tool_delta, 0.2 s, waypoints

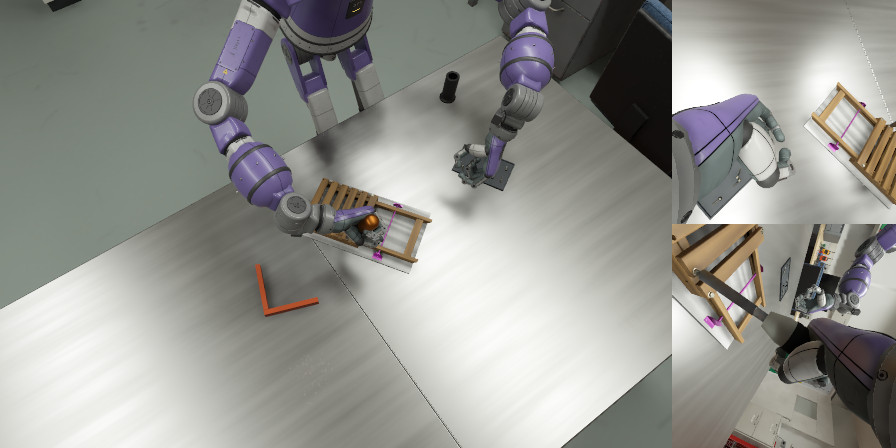R 78 960 426, 68 41 -61, 65 5 76, 0, tips 35 64 102, 20 37 70, 6 36 69, -9 32 63. L 272 999 650, -78 62 10, -38 -60 70, 4, tips 18 -33 107, 18 -61 108, 6 -43 74, -10 -40 66. Base. Camera 1100, -3 89 45, 100 3 0

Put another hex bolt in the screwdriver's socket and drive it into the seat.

R494499498500503501500t499502499i502509486m500509488r499512490 L470496480507485472500t500500500i500500500m500500500r500500500
